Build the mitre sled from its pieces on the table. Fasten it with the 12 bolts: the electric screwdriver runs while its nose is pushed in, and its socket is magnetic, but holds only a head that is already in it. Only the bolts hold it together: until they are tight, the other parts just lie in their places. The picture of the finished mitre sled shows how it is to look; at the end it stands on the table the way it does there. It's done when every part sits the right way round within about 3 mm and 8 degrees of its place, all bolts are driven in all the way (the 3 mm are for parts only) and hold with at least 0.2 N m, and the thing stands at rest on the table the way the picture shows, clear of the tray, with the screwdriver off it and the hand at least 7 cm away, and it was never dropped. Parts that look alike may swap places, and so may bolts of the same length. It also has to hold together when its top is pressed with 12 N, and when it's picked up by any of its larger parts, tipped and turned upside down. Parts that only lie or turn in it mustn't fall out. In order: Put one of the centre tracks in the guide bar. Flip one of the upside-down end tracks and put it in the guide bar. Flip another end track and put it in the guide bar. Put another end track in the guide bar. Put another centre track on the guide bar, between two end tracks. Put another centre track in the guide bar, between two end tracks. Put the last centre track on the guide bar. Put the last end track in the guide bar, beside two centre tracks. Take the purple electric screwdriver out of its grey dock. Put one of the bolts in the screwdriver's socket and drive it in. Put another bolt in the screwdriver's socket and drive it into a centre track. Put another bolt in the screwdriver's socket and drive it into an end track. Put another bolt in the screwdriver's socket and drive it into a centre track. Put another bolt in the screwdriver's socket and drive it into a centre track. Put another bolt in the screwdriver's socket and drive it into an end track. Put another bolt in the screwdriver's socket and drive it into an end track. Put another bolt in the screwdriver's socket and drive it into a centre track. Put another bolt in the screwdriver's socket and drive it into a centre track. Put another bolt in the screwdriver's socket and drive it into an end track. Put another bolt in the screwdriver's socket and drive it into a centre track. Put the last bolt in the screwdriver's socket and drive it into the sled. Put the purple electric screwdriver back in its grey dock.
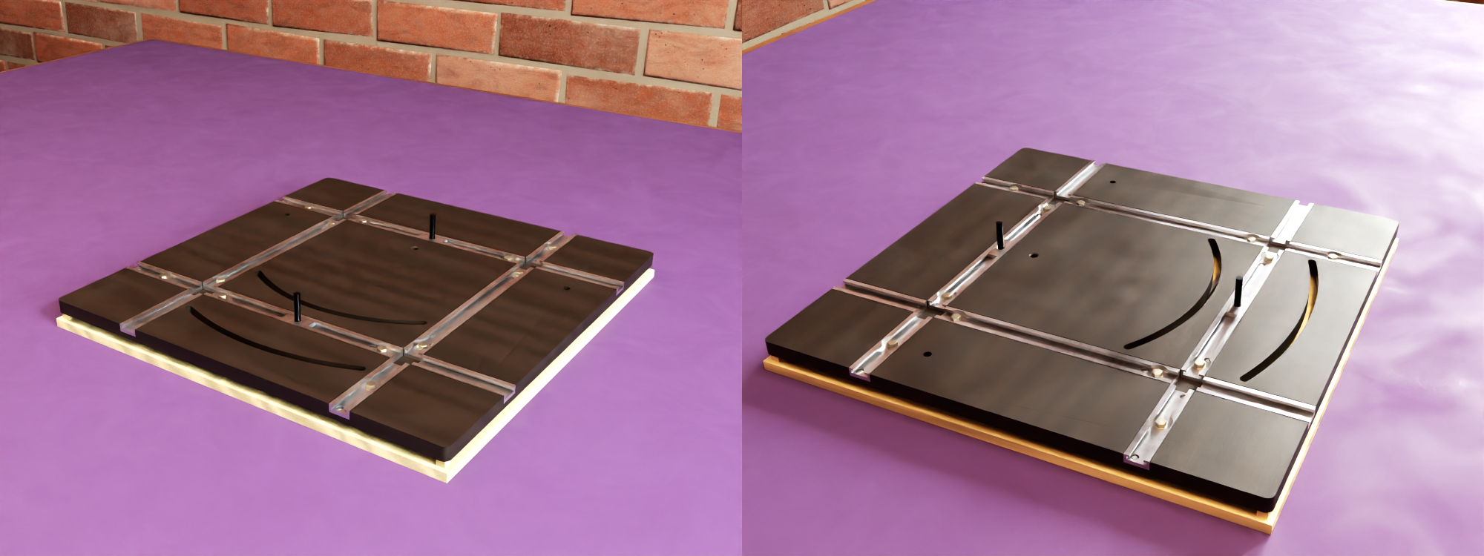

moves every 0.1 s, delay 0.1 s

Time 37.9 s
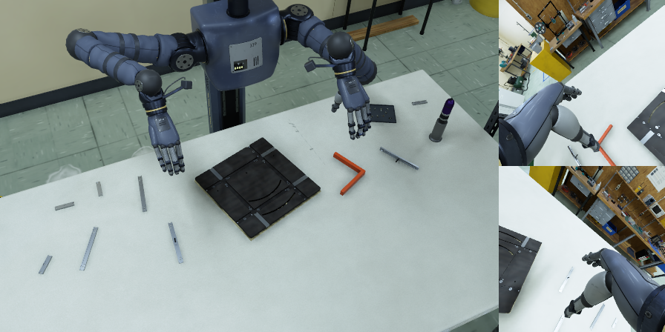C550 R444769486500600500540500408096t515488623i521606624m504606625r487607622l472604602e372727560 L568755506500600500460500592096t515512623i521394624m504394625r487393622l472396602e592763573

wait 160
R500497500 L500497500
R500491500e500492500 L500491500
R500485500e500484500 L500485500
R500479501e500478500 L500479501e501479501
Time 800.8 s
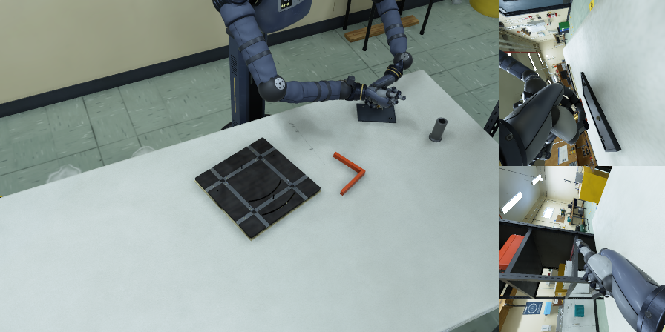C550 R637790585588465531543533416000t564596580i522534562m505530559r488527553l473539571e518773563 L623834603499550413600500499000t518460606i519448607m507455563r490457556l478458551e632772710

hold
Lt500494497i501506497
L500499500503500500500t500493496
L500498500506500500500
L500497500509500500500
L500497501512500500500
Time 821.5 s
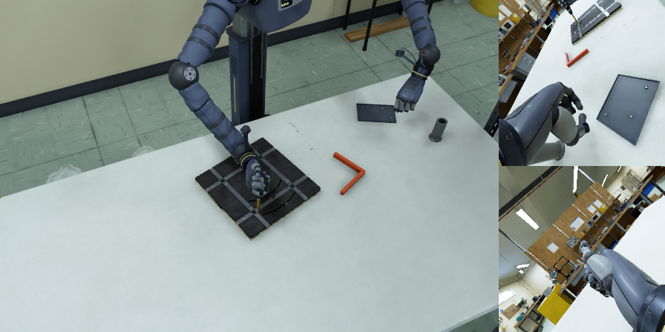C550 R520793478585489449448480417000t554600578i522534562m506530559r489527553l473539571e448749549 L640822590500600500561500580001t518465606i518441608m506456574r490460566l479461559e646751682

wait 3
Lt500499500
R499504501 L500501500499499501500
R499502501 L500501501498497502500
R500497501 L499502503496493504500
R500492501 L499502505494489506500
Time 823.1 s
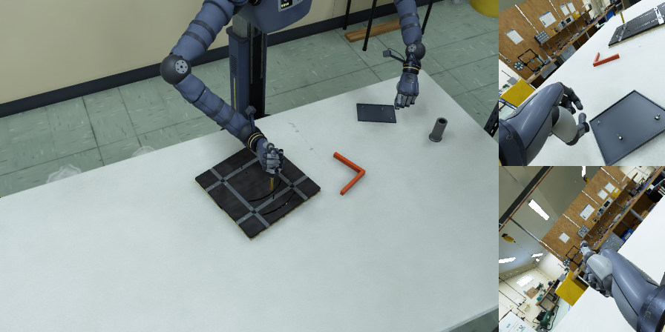C550 R534781498594488468467482408000t554600578i522534562m505530559r488527553l473539571e442743550 L638825596483594471513531594000t518464606i518441608m506456574r490460566l479461559e643756704

R529494542500486500500 L497504508494484507500
R529494541500486500500 L497504508495484507500
R529495540500486500500 L497504507496484506500
R529495539499486501500 L497503506496484506500
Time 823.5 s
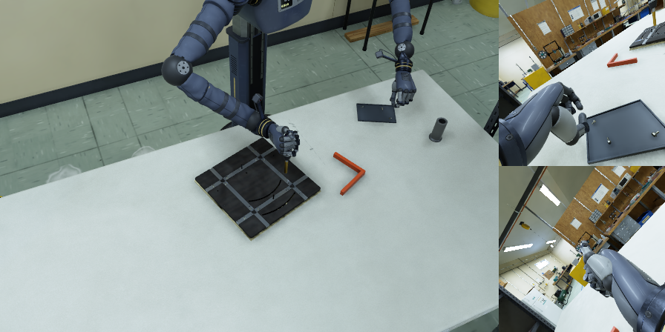C550 R547779517598487488486482403000t554600578i522534562m505530559r488527553l473539571e444744549 L637827599482590460486538591000t518464606i518441608m506456574r490460566l479461559e642756710

R530495539499486501500e511502495 L497503506496484507500
R531494541500485500500 L497504507496483507500
R530494542500485500500 L497504507498483506500
R527495541500486501500 L498503507499483506500
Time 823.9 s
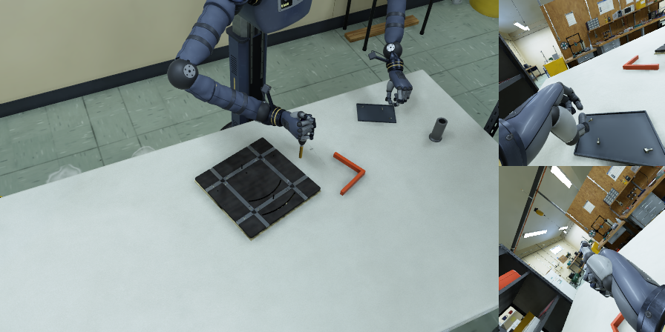C550 R560777536599487509507481402000t554600578i522534562m505530559r488527553l473539571e449746547 L635828601485586451460540582000t518464606i518441608m506456574r490460566l479461559e643754711

R527494540500486501500e515504494 L498503507499483506500
R528494540500485500500 L496504507500483507500
R527494540500486500500 L496503506501483506500
R525495539500487501500 L497503506502483505500e500502494
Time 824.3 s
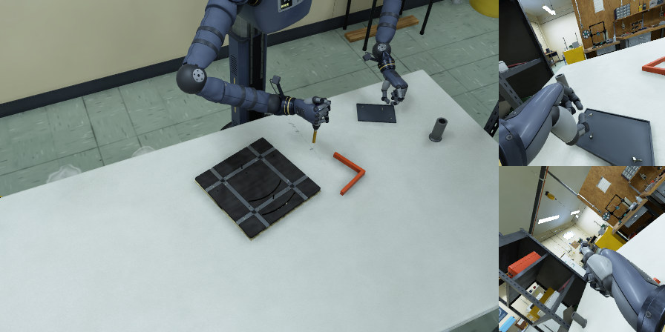C550 R572774554595487530527482405000t554600578i522534562m505530559r488527553l473539571e456749545 L634829604490584447437535569000t518464606i518441608m506456574r490460566l479461559e642755711

R520496532499489501500 L496504506504483505500
R513497521499493500500 L496503505505483505500
R506499510500496500500 L496503505506484504500
L497502505507484504500
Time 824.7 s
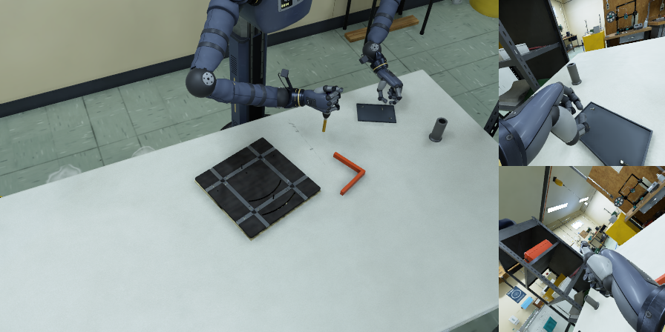C550 R578773565590487540538482409000t554600578i522534562m505530559r488527553l473539571e462751544 L633831607497587451419526552000t518464606i518441608m506456574r490460566l479461559e642757708

R500499500499500501500 L496502505509485503500
L496502505510486503500
L497502504511486503500
L498503504512486503500e500506479
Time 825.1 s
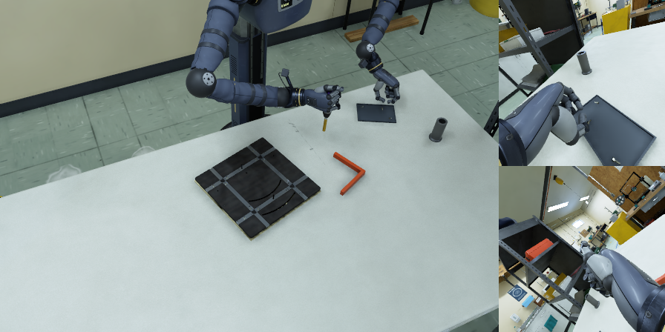C550 R578773565590487541538481409000t554600578i522534562m505530559r488527553l473539571e461751544 L632832609501593464408515536000t518464606i518441608m506456574r490460566l479461559e642760702

L497503504513487502500
L497502504514488502500
L497502503514489503500
L498502503514489503500
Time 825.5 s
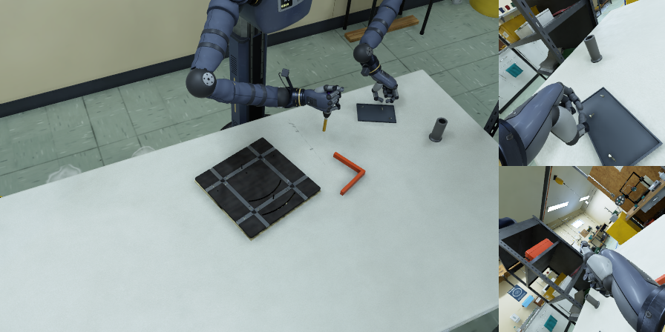C550 R578773565591487541538481409000t554600578i522534562m505530559r488527553l473539571e461751544 L631834612502599483402505520000t518464606i518441608m506456574r490460566l479461559e641763693

L499504503513490502500
L499506502510492501500
L499508502506495501500
L500507501503498501500
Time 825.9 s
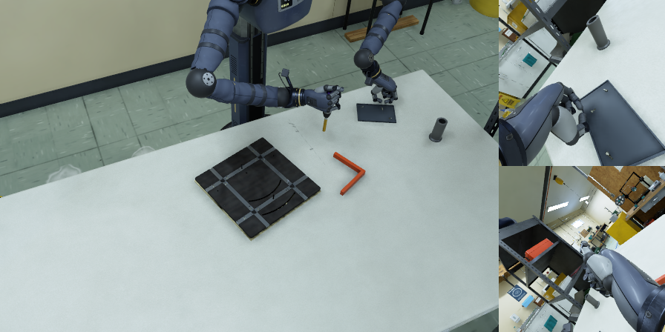C550 R578773564591487541538481409000t554600578i522534562m505530559r488527553l473539571e461751544 L630836613500600498400501508000t518464606i518441608m506456574r490460566l479461559e639766686

L500504501501499500500
hold
L500500500
hold
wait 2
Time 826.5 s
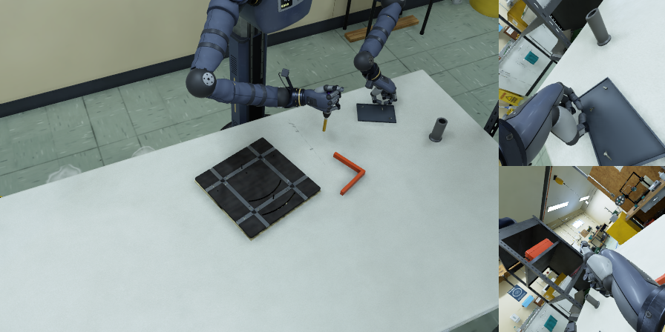C550 R578773565591487541538481409000t554600578i522534562m505530559r488527553l473539571e461751544 L630837613500600499400501508000t518464606i518441608m506456574r490460566l479461559e639766685

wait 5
L500500499
L500501498
L500502495e500499493
L500503491
L501504490
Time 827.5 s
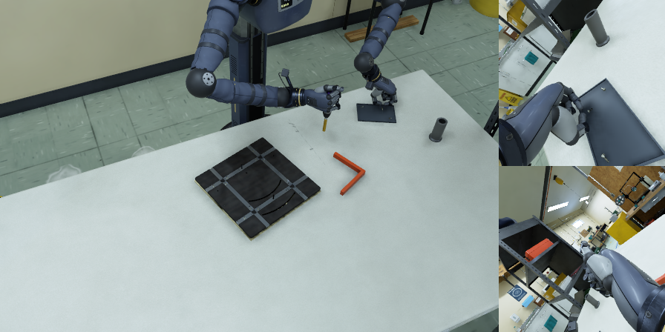C550 R578773565591487541538481409000t554600578i522534562m505530559r488527553l473539571e461751544 L630838611501600499400501508000t518464606i518441608m506456574r490460566l479461559e639766683

L500506491
L500506494501500500500
L499506497
L500504499
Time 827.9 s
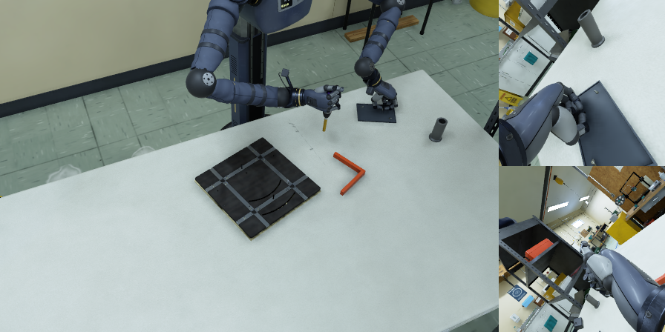C550 R578773565591487541538481409000t554600578i522534562m505530559r488527553l473539571e461751544 L631841608500600500400500508000t518464606i518441608m506456574r490460566l479461559e637768680

L500503501
hold
hold
R500500500 Lt500497501i500503501
Li501504501
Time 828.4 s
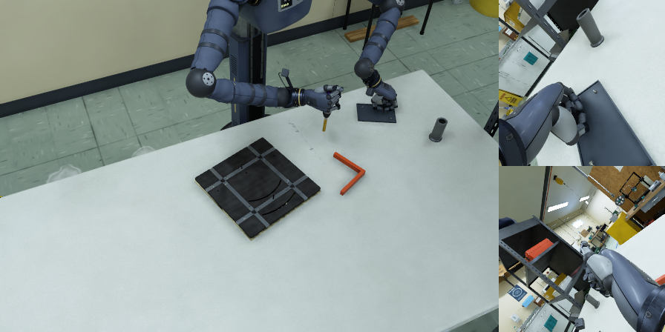C550 R578773565591487541538481409000t554600578i522534562m505530559r488527553l473539571e461751544 L631841608501600500400501508000t518464606i518442607m506456574r490460566l479461559e637768680

Lt500497500
L499502501t500496500i501505500
Li500504500
Lt500496500
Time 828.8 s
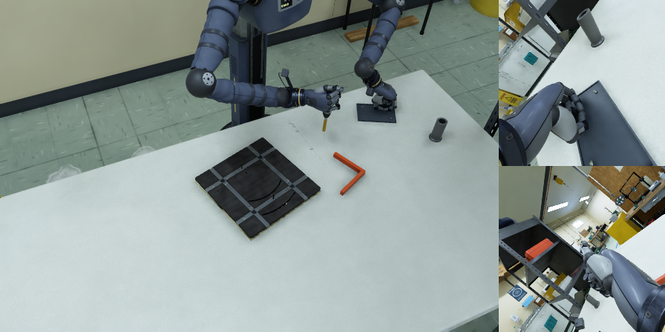C550 R578773565591487541538481409000t554600578i522534562m505530559r488527553l473539571e461751544 L631841608501600500400501508000t518460607i519447608m506456574r490460566l479461559e637768680

Lt500500499i500501499
Lt500498497i500503497m500500497r500500498l500500498
Lr500500497
Lt501497498i501504498m500500497l500500497
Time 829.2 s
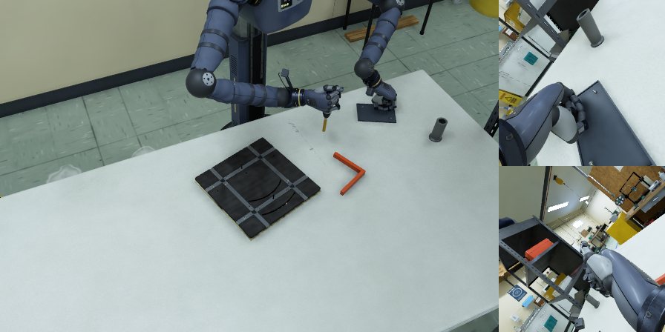C550 R578773565591487541538481409000t554600578i522534562m505530559r488527553l473539571e461751544 L631841608501600500400501508000t518460606i519447607m506456572r490460564l479461558e637768680

L499497501t500497499i500503499m500500497r500500497
L499490501m500500497r500500497l500500498
L500489500t500498499m500500497l500499498
Lm500500497r500499498
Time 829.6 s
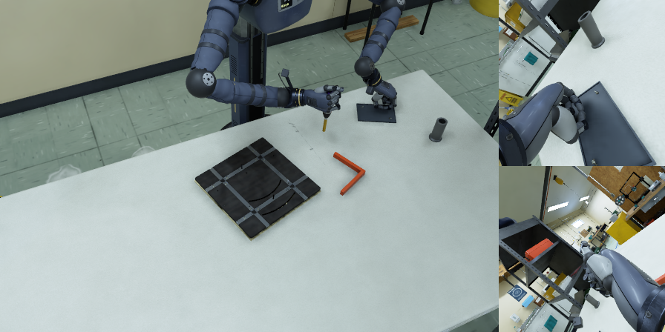C550 R578773565591487541538481409000t554600578i522534562m505530559r488527553l473539571e461751544 L630838608500600500400500508000t518460606i519447608m507456568r490460561l479461555e638767680

Ll500499499
Lr500498499
Lt500498500m500500501
hold
hold
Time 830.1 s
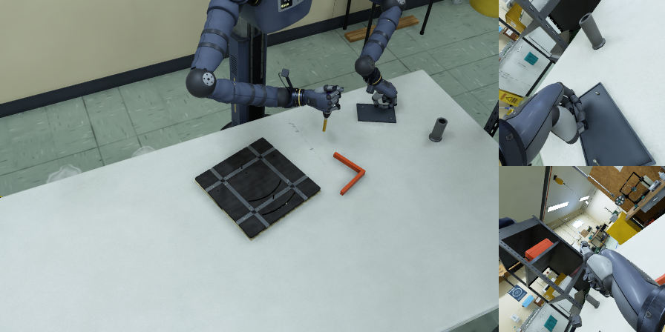C550 R578773564591487541538481409000t554600578i522534562m505530559r488527553l473539571e461751544 L630838608500600500400500508000t518460606i519447608m507456567r490458559l479460554e638767680

Lr500500501
hold
L500499500500502500500
L500499500501506499500
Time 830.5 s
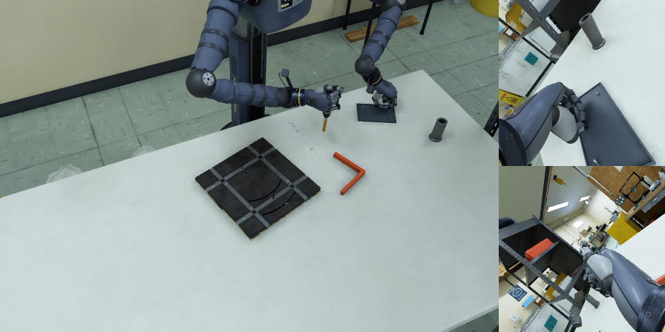C550 R578773564591487541538481409000t554600578i522534562m505530559r488527553l473539571e461751544 L630838608500600500400500508000t518460606i519447608m507456568r490458560l479460554e638767680

L499497499503511498500
L498496498505514498500
L497496498506516498500e506490498
L498496499506517498500
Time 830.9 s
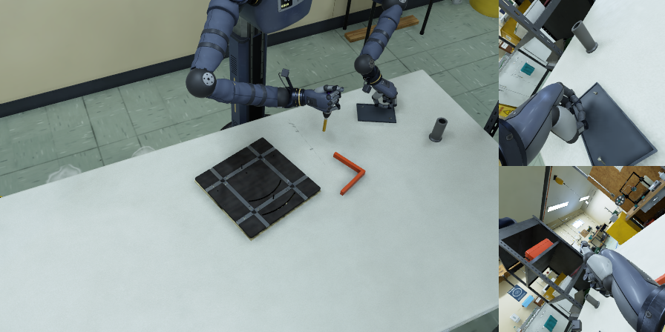C550 R578773565591487541538481409000t554600578i522534562m505530559r488527553l473539571e461751544 L630837608503600505403502525000t518460606i519447608m507456568r490458560l479460554e640764680

L498496499505518498500
L498496500505518498500
L497496500506518498500
L497496499506518498500t500499499
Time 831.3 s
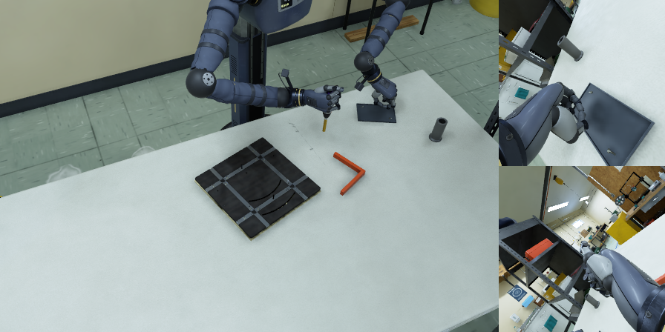C550 R578773565591487541538481409000t554600578i522534562m505530559r488527553l473539571e461751544 L629835608509599512413502550000t518460606i519447608m507456568r490458560l479460554e642761680

L497496499505518497500e505489499
L498497499504518496500
L498498499503518495500
L497499499503518495500
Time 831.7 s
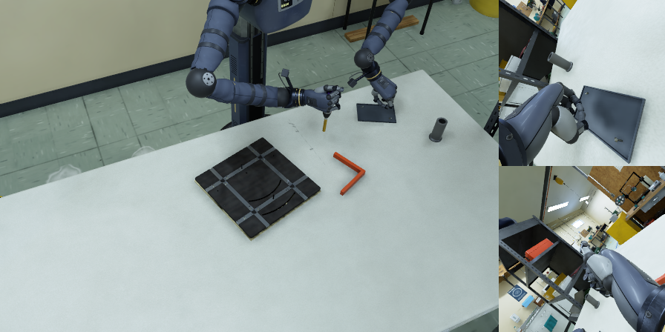C550 R578773564591487541538481409000t554600578i522534562m505530559r488527553l473539571e461751544 L629834607518597516430501572000t518460606i519447608m507456568r490458560l479460554e644757681

L497499499503518495500
L497499500503517495500
L497498500503517495500e504491501
L498498500503518495500
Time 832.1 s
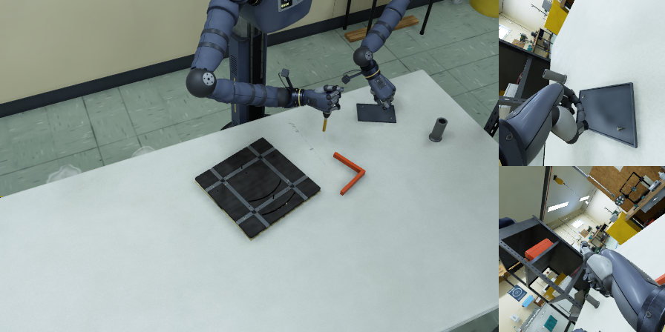C550 R578773565591487541538481409000t554600578i522534562m505530559r488527553l473539571e461751544 L628833607530594514452502588000t518460606i519447608m507456568r490458560l479460554e645754682

L498499500503518495500
L497499500502518494500
L496499500501518494500i501503498
L497500501500518494500
